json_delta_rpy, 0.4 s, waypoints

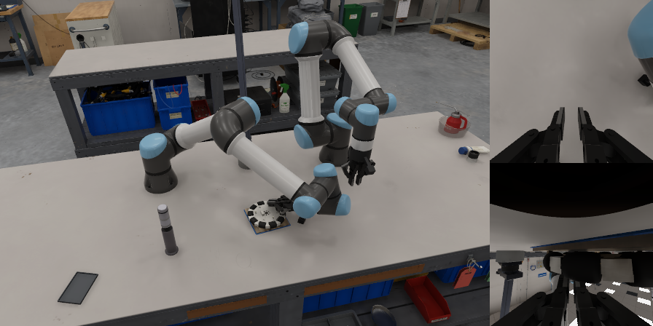R 369 27 52, -61 -73 -32, 77 -64 0, 6. L 421 331 149, 0 -1 -100, 0 -100 1, 20. Camera 1388 -263 958, -82 14 -56, 20 98 -4

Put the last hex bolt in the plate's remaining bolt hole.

{"right": {"position": {"x": 0.9, "y": 0.3, "z": -2.0}, "grip": 0.00}, "left": {"position": {"x": -0.1, "y": 0.2, "z": 0.0}}}
